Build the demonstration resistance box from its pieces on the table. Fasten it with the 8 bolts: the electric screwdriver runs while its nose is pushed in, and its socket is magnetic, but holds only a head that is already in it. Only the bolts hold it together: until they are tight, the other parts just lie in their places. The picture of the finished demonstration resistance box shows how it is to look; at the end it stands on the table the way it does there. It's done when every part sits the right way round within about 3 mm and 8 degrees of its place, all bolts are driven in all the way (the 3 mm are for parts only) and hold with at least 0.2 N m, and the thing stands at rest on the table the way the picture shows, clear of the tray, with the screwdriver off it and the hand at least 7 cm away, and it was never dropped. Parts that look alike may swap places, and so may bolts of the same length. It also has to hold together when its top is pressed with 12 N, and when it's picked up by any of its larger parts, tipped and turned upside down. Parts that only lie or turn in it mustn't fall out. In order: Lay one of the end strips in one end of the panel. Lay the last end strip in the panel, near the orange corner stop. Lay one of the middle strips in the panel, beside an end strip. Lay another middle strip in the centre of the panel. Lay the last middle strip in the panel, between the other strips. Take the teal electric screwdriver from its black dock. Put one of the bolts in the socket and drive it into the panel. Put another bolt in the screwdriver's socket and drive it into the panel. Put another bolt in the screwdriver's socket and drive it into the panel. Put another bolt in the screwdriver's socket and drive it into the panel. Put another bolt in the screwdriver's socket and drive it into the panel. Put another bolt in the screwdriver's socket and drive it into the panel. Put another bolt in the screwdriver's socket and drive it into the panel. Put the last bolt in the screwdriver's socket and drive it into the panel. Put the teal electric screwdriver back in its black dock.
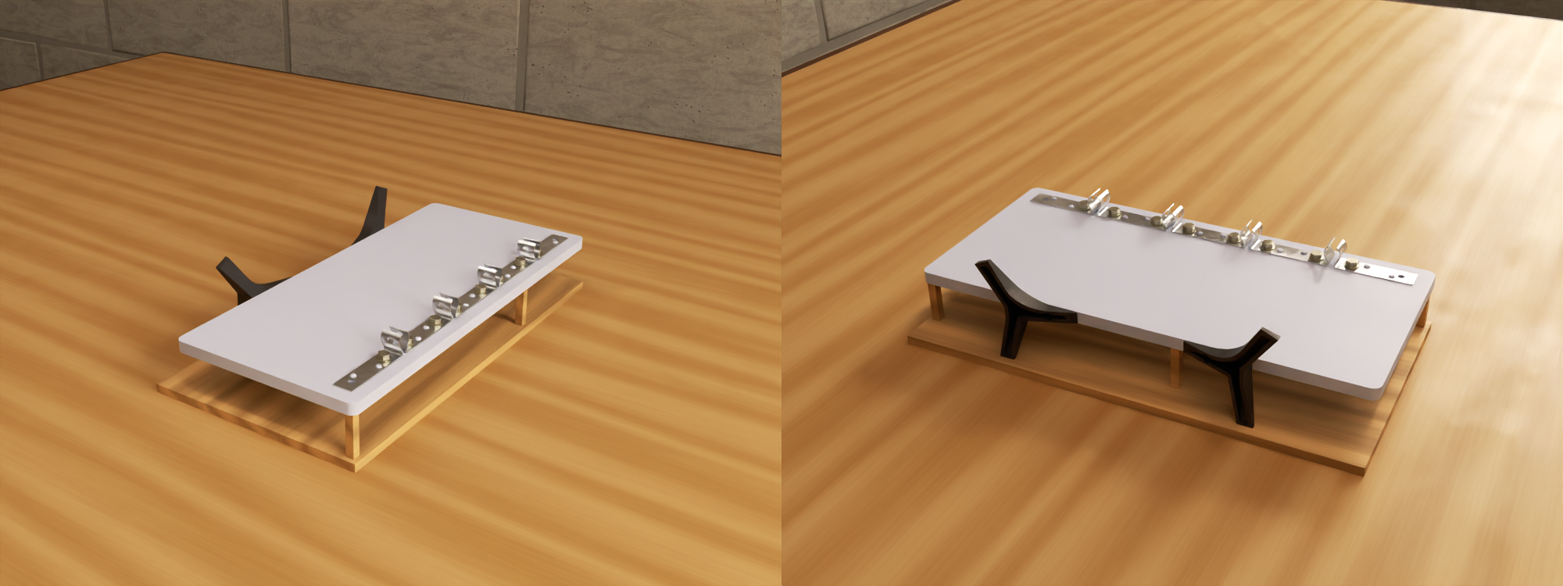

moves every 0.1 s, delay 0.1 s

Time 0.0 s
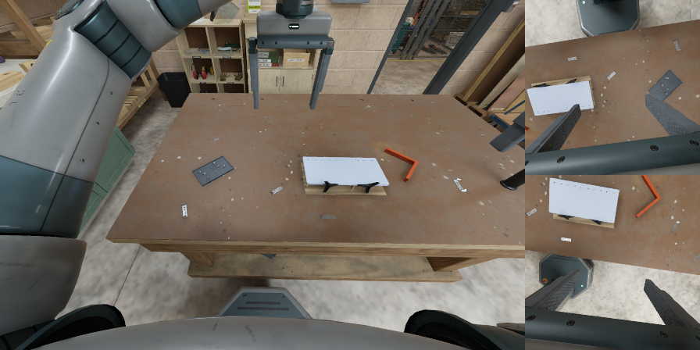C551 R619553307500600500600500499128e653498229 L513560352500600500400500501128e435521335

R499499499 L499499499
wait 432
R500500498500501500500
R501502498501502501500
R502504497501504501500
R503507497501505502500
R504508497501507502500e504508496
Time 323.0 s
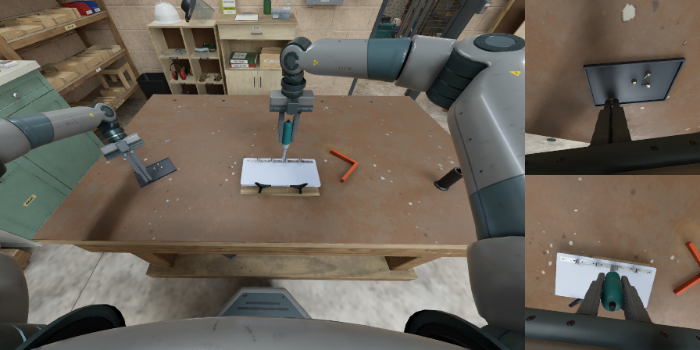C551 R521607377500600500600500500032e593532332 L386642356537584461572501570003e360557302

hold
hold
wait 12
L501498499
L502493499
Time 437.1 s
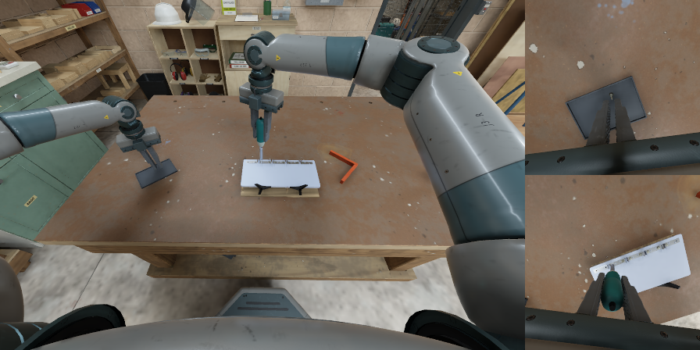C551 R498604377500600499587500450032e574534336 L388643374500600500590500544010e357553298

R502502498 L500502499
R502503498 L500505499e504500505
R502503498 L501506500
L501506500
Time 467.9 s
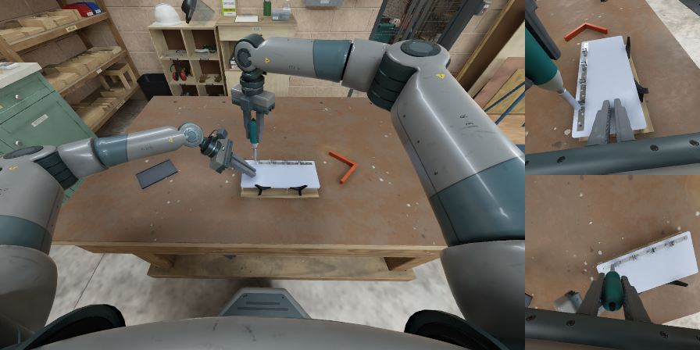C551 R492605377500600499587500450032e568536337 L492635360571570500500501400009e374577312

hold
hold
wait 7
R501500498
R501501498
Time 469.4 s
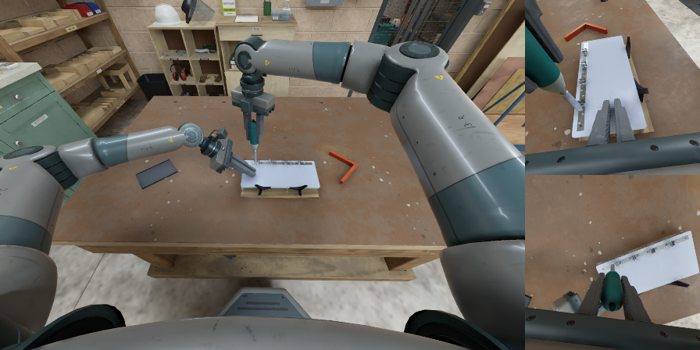C551 R492607377500600499587500450032e568537337 L492635360571570500500501400009e374577312

hold
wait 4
R501501499
R502503499
R502505499
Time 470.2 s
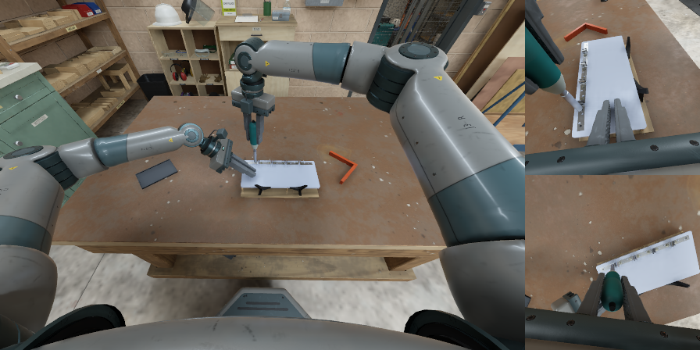C551 R492608377500600499587500450032e568537337 L492635360571570500500501400009e374577312

R501505499
R501506499
R500506499
hold
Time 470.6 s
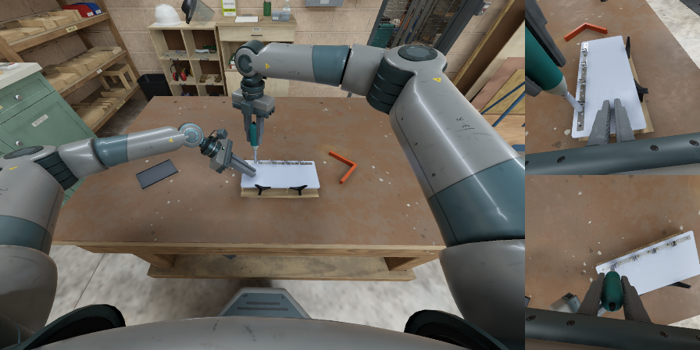C551 R492609377500600499587499450032e568538338 L491635360571570501500501400009e374577312

hold
hold
hold
hold
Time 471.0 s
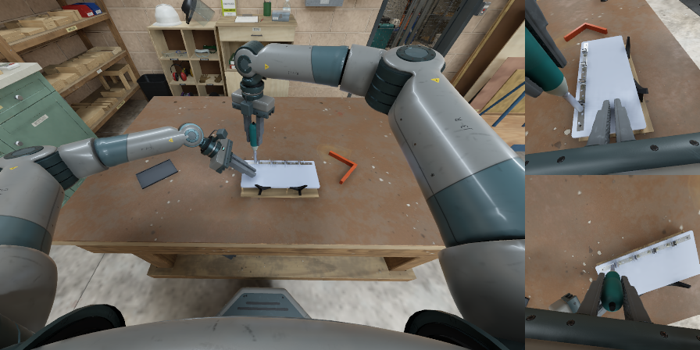C551 R492609377500600499587499450032e567538338 L491635360571570501500501400009e374577312

hold
hold
hold
hold
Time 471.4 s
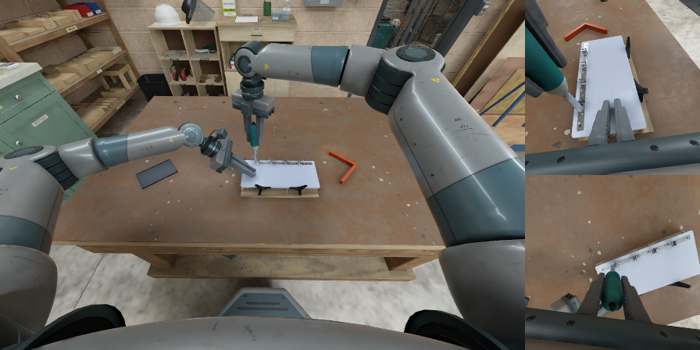C551 R492609377500600499587499450032e567538338 L491635360571570500500501400009e374577312

hold
hold
hold
hold
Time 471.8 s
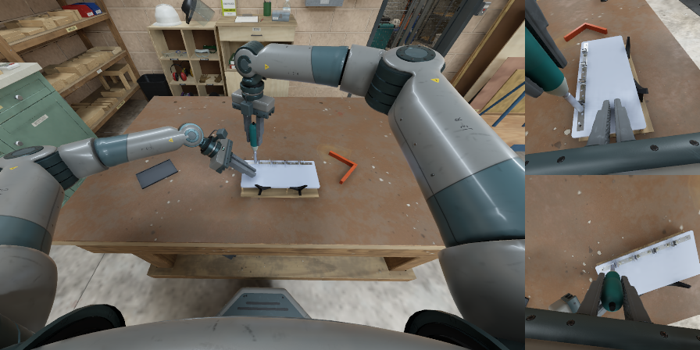C551 R492609377500600499587499450032e567538338 L492635360571570500500501400009e374577312

hold
hold
hold
hold
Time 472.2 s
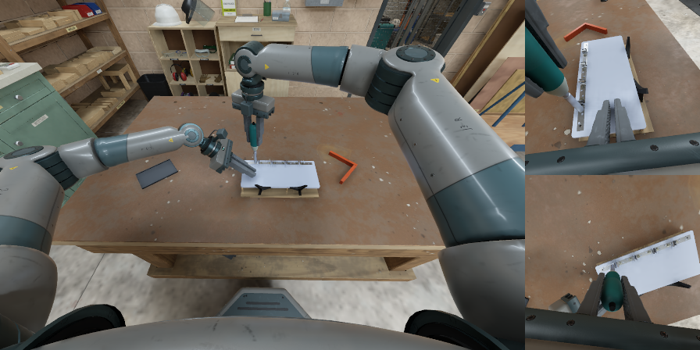C551 R492609377500600499587499450032e567538338 L492635360571570500500501400009e374577312

hold
R501503499
hold
R502505499e500501500
R501505499
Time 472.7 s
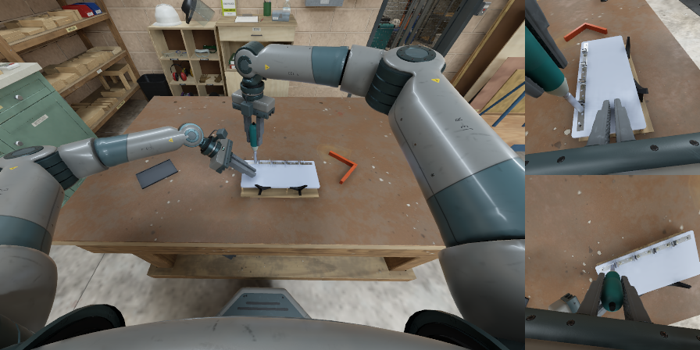C551 R492609377500600499587500450032e568538338 L492635360571570500500501400009e374577312

R501505499
hold
hold
hold
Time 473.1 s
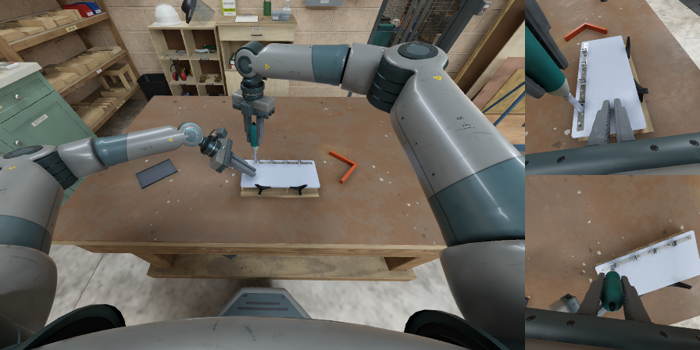C551 R492609377500600499587500450032e568537337 L492634360571570500500501400009e374577312

hold
hold
hold
hold
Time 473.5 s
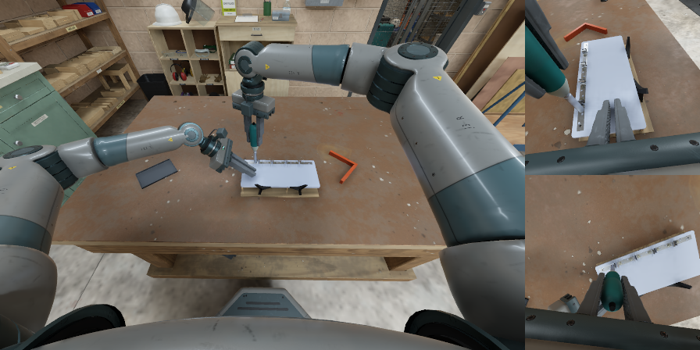C551 R492609377500600499587500450032e568537337 L492634360571570500500501400009e374577312

hold
hold
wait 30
R501501499
R500498499
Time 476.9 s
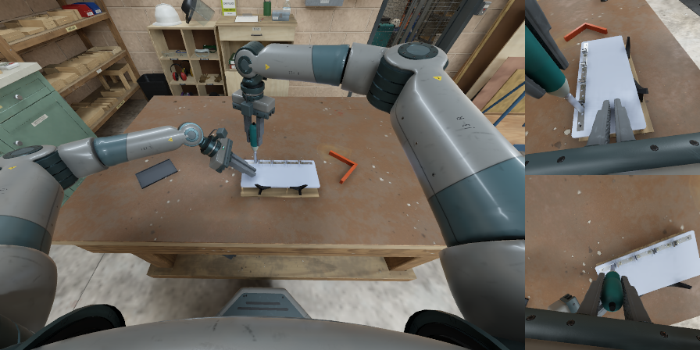C551 R492609377500600499587500450032e568537337 L492634360571570500500501400009e374577312

R501496499
R501495499
R501493499
R501489499
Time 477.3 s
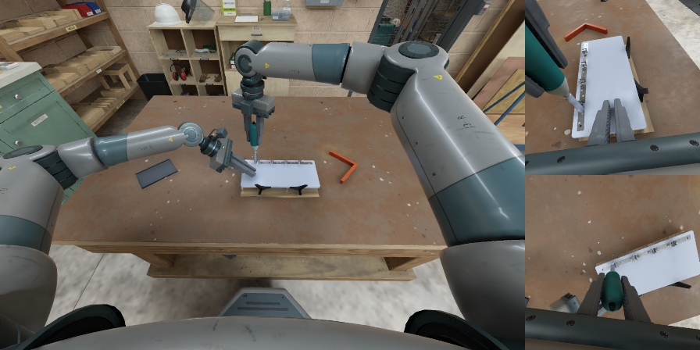C551 R492608376500600499587500450032e568536337 L492634360571570500500501400009e374577312

R501484499
R502481498
R506473498
R513466497 L500503498
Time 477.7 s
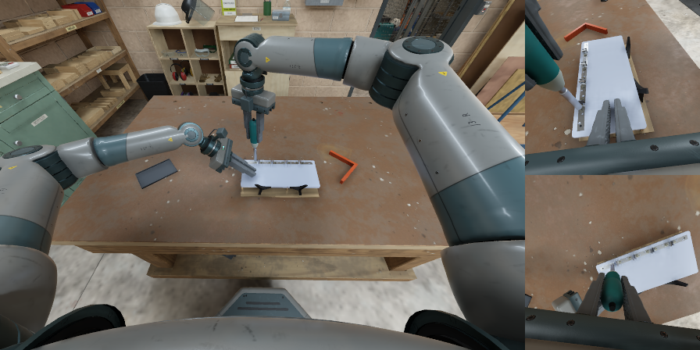C551 R493602376500600499587500450032e568533336 L492634360571570500500501400009e374577312

R532470495 L498500498
R551480493 L494494498e498492500
R564488492 L488482498
R568491492 L480469499500500501500
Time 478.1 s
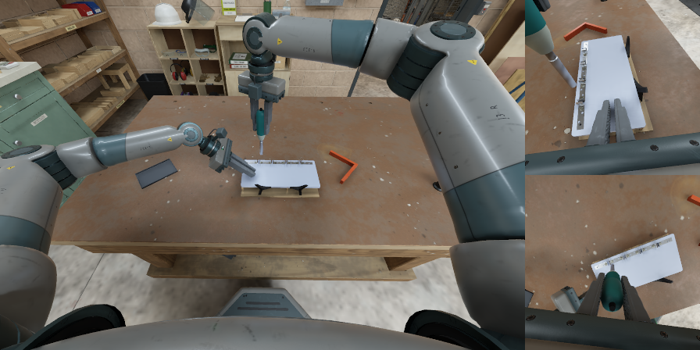C551 R504595375500600499587500450032e582529333 L490634359571570500500500400009e373575311

R568493492 L470461499
R567493491 L461458499
R567493490e554499478 L455458498
R568492489 L453460498
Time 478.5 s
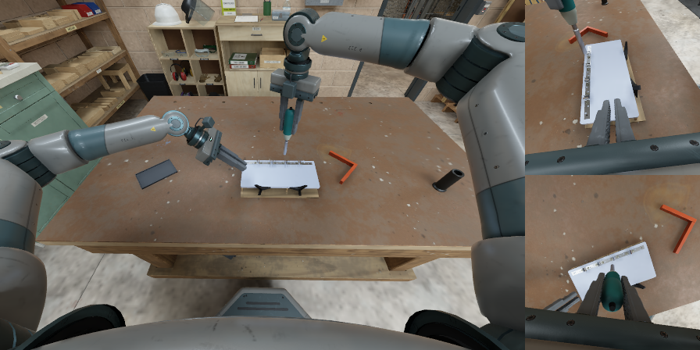C551 R527593373499600499587500450032e603529327 L479621359570571501500501400009e364568305

R569492490 L457464498
R568492492 L464469500
R568492493 L474477501
R568492493e542502470 L483485501
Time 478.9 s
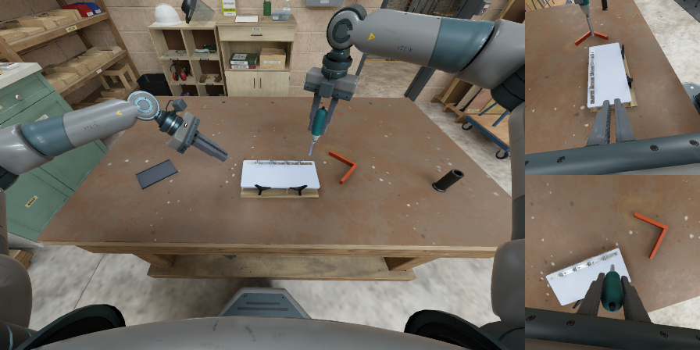C551 R550591370499600499587500450032e621530317 L465609359570571501500501400009e357563298

R568492491 L491492500
R567492491
R566492491
R566492491
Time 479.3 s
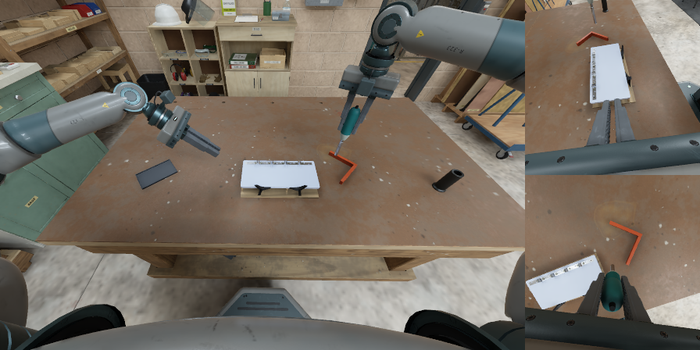C551 R574589368499600499587500450032e635531306 L461607360570571500500501400009e356562297

R567492490e530503468
R567493489
R566492489
R565492490
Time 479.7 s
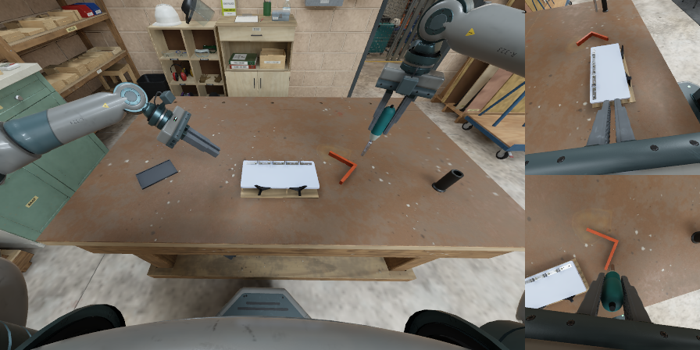C551 R597587365499600499587500450032e646533294 L461607360570571500500500400009e356563297

R564492491
R564493491
R565494491e514503477
R565494491
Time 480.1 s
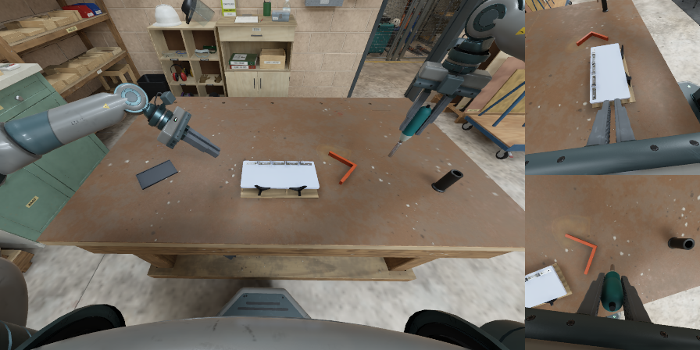C551 R619585363499600499587500450032e652535284 L461607360570571500500500400009e356563297

R565494490
R564494489
R565493489
R565493490
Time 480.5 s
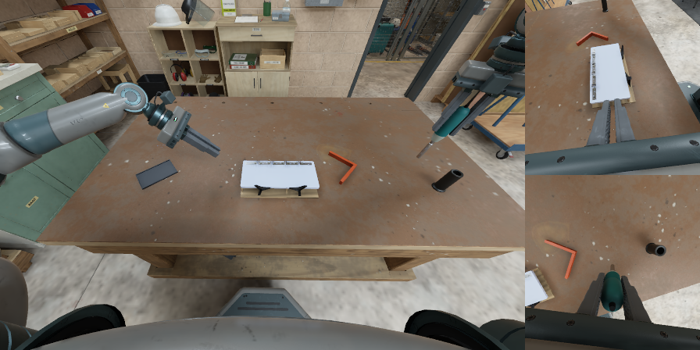C551 R642584360499600499587501450032e656536277 L461607360570571500500500400009e356563297

R565493490e503498493
R564495489
R562500489
R557509490
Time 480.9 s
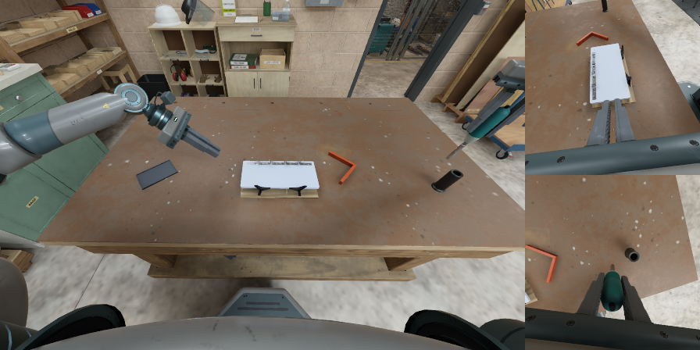C551 R668583356498600499587501450032e657537275 L461608360570571500500500400009e356563297

R542523494
R526536497
R511543499
R504543500
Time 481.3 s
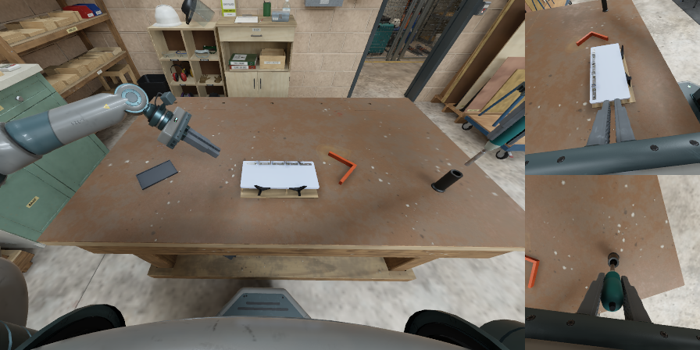C551 R679592355499600499587500450032e658541274 L461608360570571500500500400009e356563297

R499534499
R498524499
R497512499
hold
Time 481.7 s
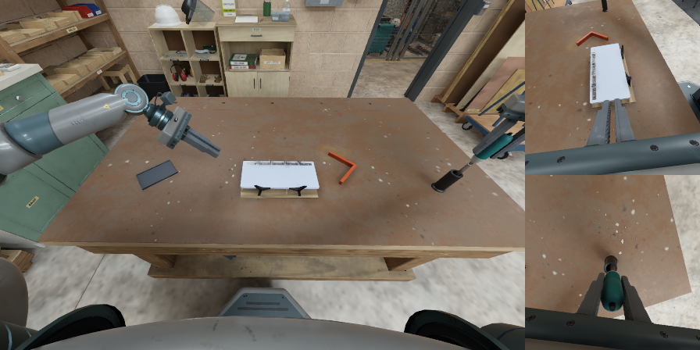C551 R680604355500600499587500450032e659545273 L461608360570571500500500400009e356563297

hold
hold
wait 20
R498499498
R497502499
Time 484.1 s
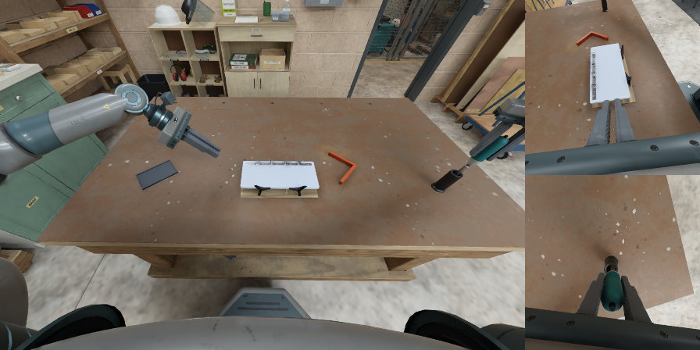C551 R680605355499600499587500450032e659545273 L461608360570571500500500400009e356563297

R497509499
R497515500
R497521500
R497524499
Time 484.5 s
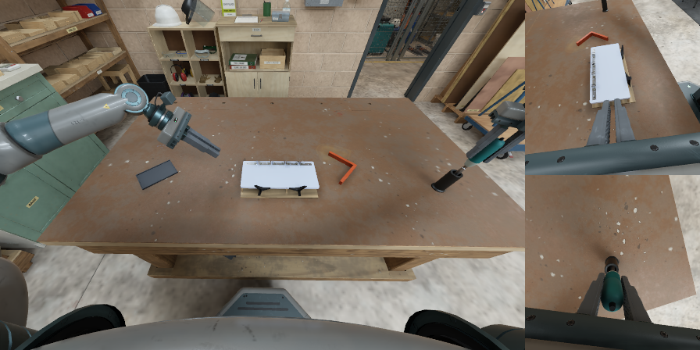C551 R679609355499600499587500450032e659547273 L461608360570571500500500400009e356563297

R498523498
R499519498500500500500
R499514498
R499509499
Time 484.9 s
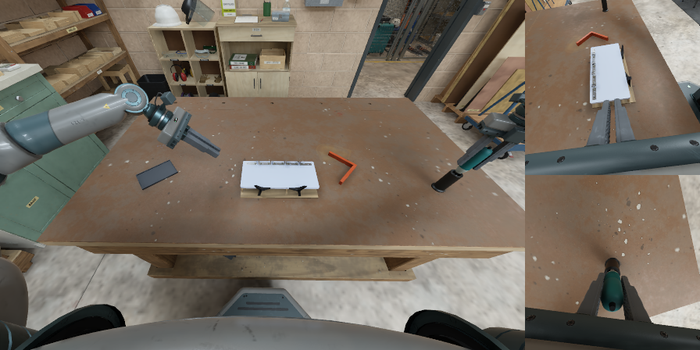C551 R679617355499600499587500450032e659549272 L461608360570571500500500400009e356563297

R499504499
hold
R500499499
hold
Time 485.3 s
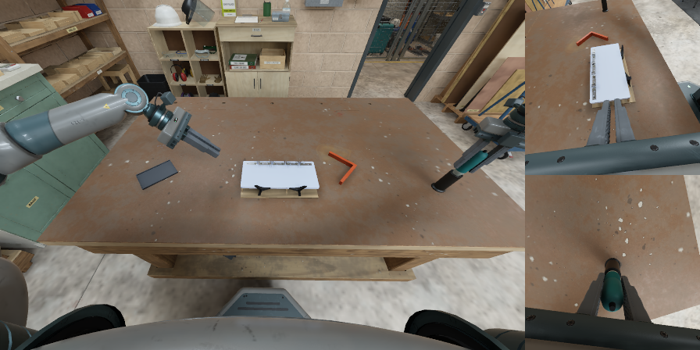C551 R678619355499600499587500450032e659550273 L461608360570571500500500400009e356563297

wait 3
R500499499500500499530
hold
hold
R499499499
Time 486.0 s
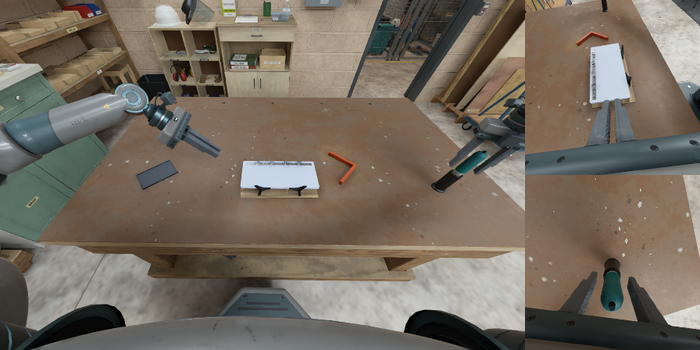C551 R679620355500600498587499450062e659550273 L461608360570571500500500400009e356563297

hold
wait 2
R497497495
R493496490e503496492
R487492481
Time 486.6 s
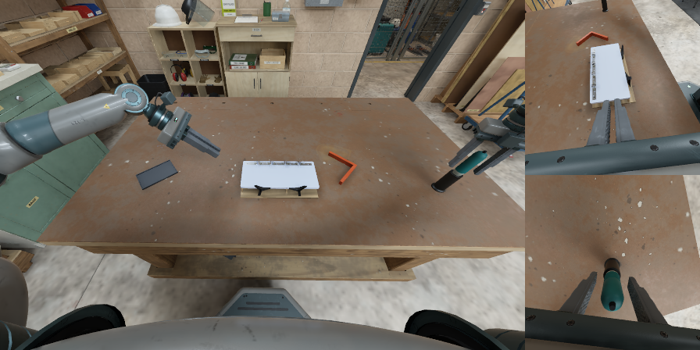C551 R678620354500600498587499450062e660550271 L461608360570571500500500400009e356563297

R482487473
R478481465
R476475462
R478471465
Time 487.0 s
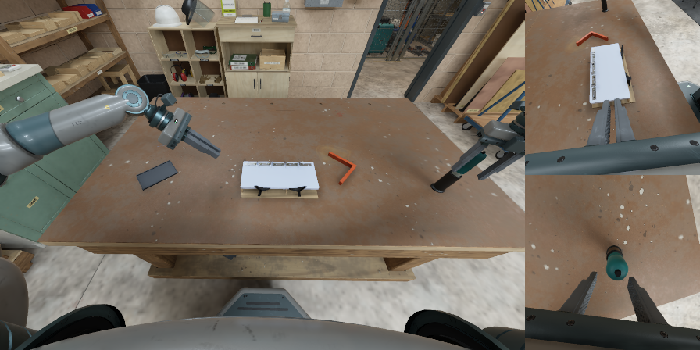C551 R671615344500600499587499450062e664549259 L461608360570571500500500400009e356563297

R482472469
R487478478
R492485485
R495491492
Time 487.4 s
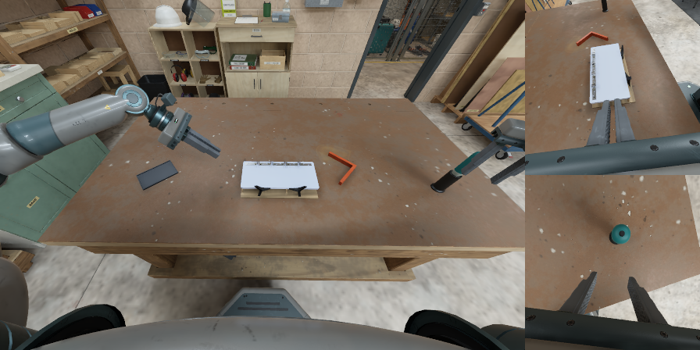C551 R667607335500600499587499450062e666549251 L461608360570571500500500400009e356563298

hold
hold
hold
hold
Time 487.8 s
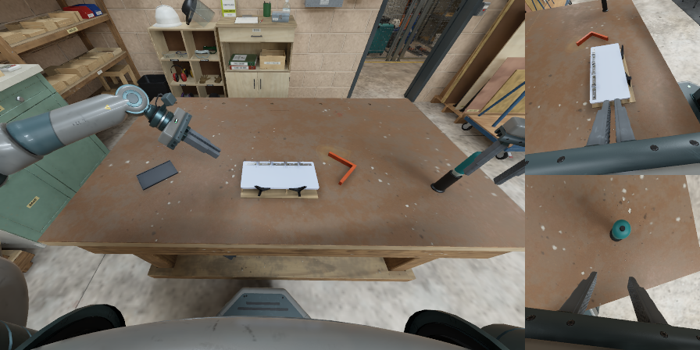C551 R666606334500600498587499450062e666549250 L461608360570571500500500400009e356563298

hold
hold
hold
hold
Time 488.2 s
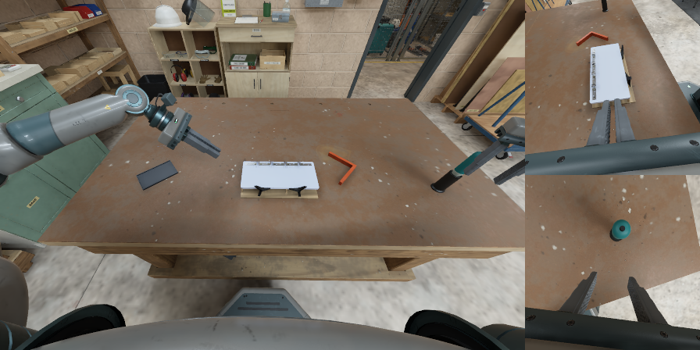C551 R666606334500600498587499450062e666549250 L461608360570571500500500400009e356563298

hold
hold
hold
hold
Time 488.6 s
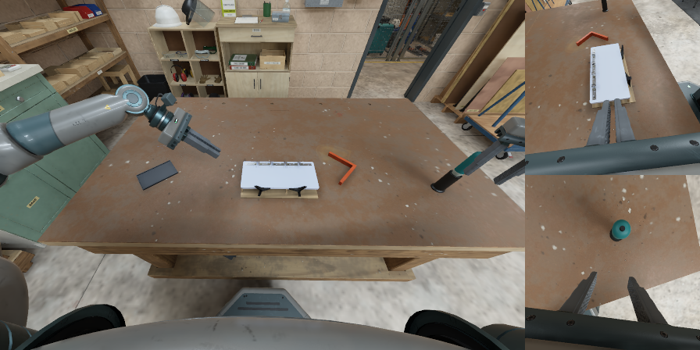C551 R666606334500600498587499450062e666549250 L461608360570571500500500400009e356563298

done
